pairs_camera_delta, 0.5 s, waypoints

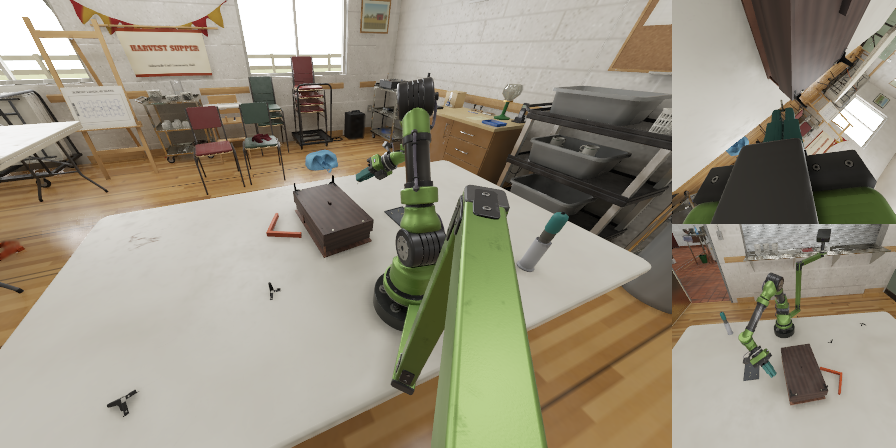R 97 -188 925, -70 29 65, -71 -20 -68, 6. Camera 561, 0 -80 -60

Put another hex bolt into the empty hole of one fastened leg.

position x=-83 y=-18 z=+1 rotation rx=+36.8 ry=-9.1 rz=-8.1 grip=-6
